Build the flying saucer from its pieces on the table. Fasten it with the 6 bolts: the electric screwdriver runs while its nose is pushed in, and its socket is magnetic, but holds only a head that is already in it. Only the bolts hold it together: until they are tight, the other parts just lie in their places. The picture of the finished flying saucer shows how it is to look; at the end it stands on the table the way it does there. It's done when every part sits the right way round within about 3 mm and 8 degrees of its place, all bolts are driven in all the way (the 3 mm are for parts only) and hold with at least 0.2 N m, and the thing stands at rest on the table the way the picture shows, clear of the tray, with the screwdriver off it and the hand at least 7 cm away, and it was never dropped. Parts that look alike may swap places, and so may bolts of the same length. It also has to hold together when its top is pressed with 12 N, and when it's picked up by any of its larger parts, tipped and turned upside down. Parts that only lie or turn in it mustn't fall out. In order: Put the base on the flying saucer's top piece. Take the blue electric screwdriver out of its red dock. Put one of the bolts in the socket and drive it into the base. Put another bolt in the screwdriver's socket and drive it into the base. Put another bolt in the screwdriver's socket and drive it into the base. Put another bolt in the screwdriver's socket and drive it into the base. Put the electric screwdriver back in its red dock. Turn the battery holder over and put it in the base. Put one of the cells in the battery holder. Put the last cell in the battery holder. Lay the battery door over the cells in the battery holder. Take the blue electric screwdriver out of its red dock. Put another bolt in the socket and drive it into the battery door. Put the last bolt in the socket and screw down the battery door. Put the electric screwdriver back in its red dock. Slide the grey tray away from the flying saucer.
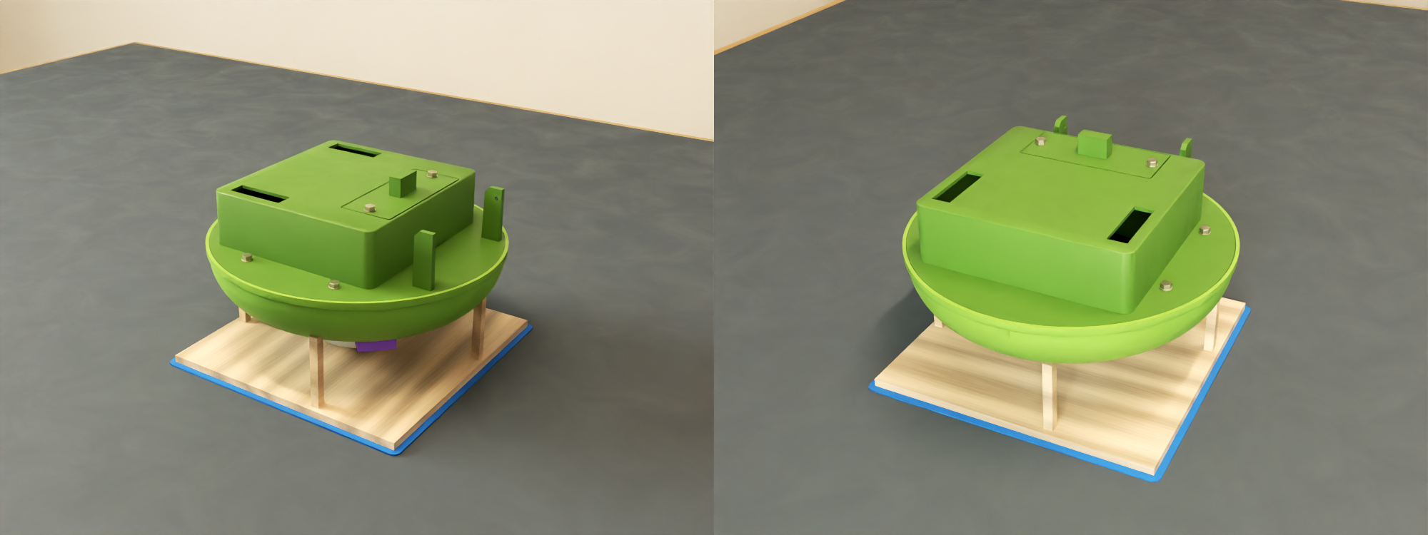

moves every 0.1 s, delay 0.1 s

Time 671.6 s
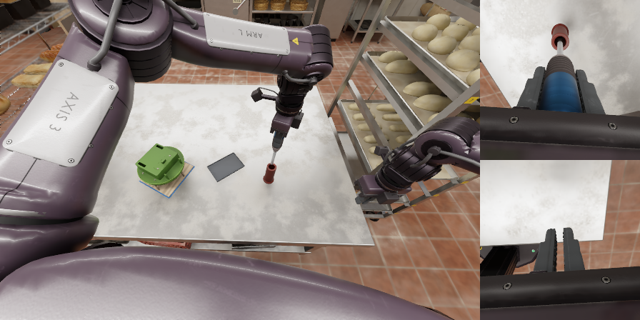C554 R597637307500600500600500500007e629543246 L532610348500600501542499591034e467521315 E510555

L500510498
L500522499
L500533499
L500539499
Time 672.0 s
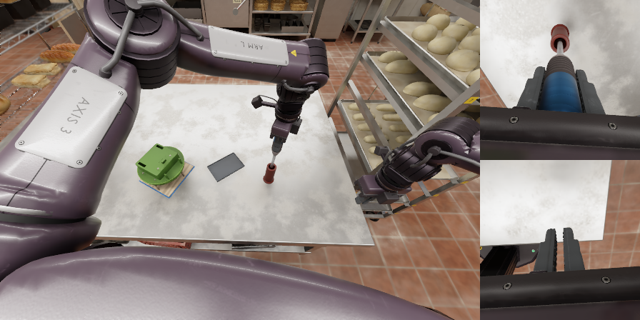C554 R597637307500600500600500500007e629543246 L532618349500600501542499591034e468524316 E510555

L499539499e509523503
L498531498
L498520498
L498509498
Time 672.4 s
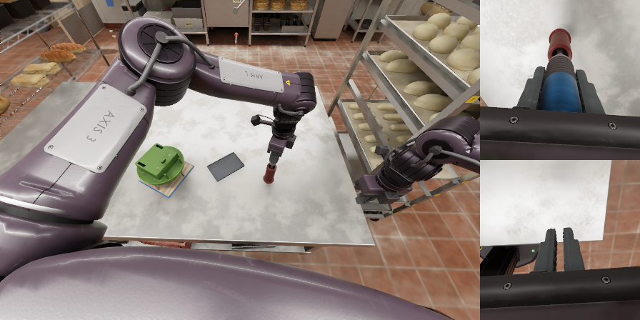C554 R597636307500600500600500500007e629543245 L533633348500600501542499591034e470533317 E510555

hold
hold
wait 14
L499499499
L499501499
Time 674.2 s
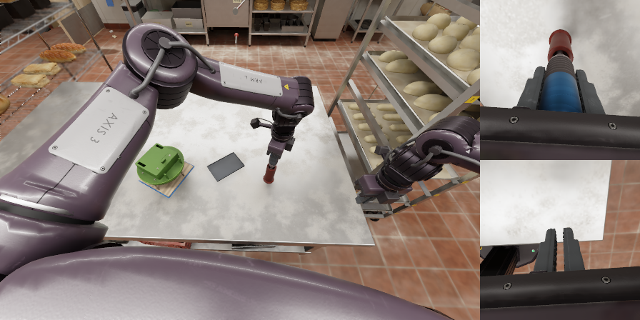C554 R597636307500600500600500500007e629543245 L532635348500600501542499591034e470535318 E510555

L498504499
L498506499
L499505499
L499503500
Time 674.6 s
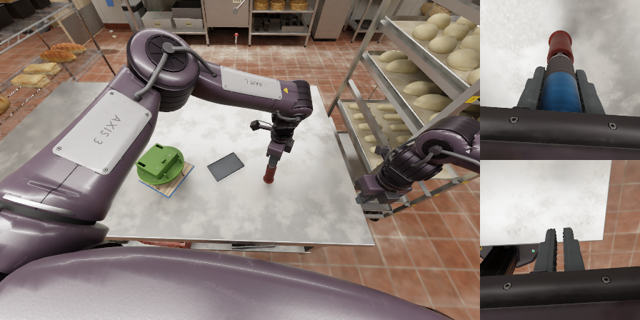C554 R597636307500600500600500500007e629543245 L532638348500600501542499591034e470536318 E510555

L499501499
hold
hold
hold
hold
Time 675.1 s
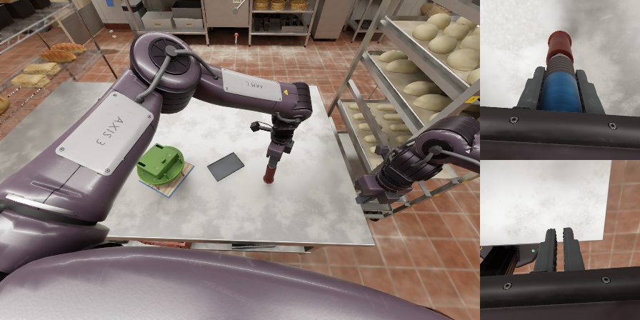C554 R597636307500600500600500500007e629543245 L533639348500600501542499591034e471537318 E510555

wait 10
L498498499500500500528
L498499499
hold
hold
L499500499
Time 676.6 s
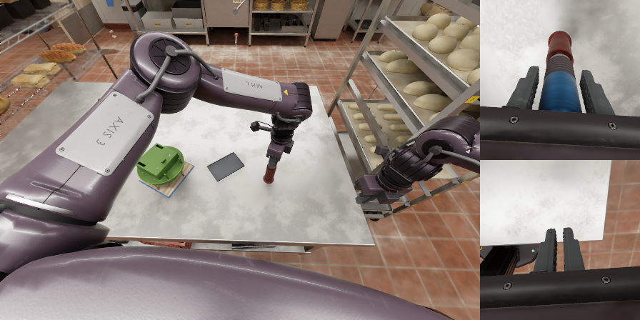C554 R597636307500600500600500500007e629543246 L533639348500600501542499591055e471537318 E510555

hold
hold
L499495499
L499489498
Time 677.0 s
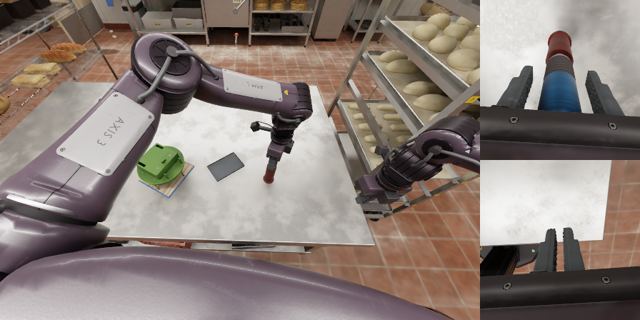C554 R597636307500600500600500500007e629543246 L533639349500600501542500591062e471537318 E510555

L498478498
L498466499
L498459500e498476495
L499458499
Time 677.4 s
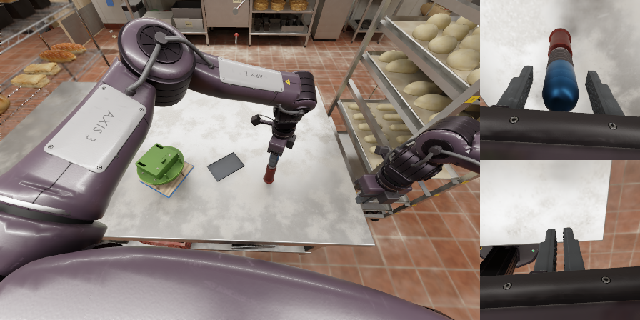C554 R597636307500600500600500500007e629543246 L533629348500600501542499591062e469532317 E510555

L499465499
L499477499
L498488499
L499495499
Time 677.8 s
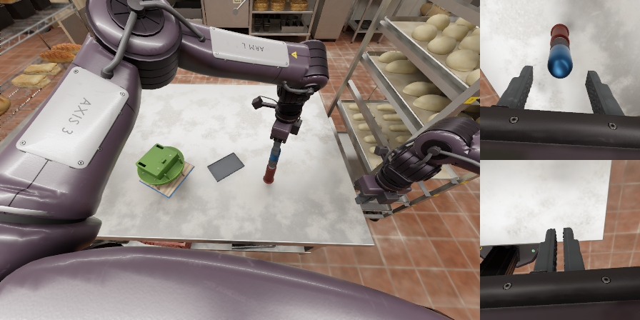C554 R597637307500600500600500500007e629543246 L533615349500600501542499591062e468524316 E510555

hold
hold
hold
hold
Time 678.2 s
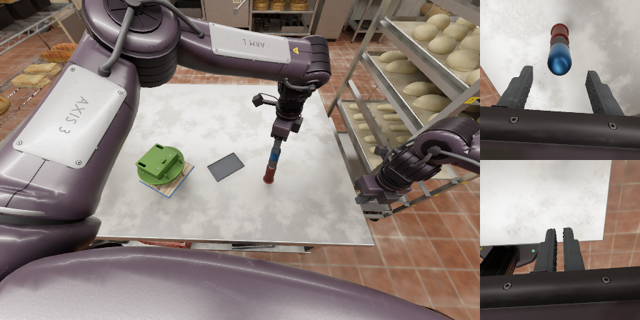C554 R597637307500600500600500500007e629543246 L533614348500600501542499591062e468523315 E510555

hold
hold
hold
hold
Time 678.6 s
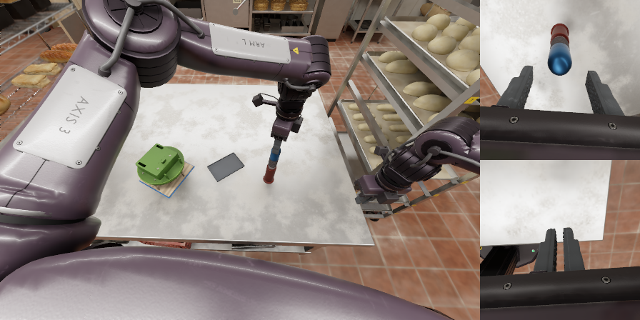C554 R597637307500600500600500500007e629543246 L533614348500600501542500591062e468523315 E510555

done
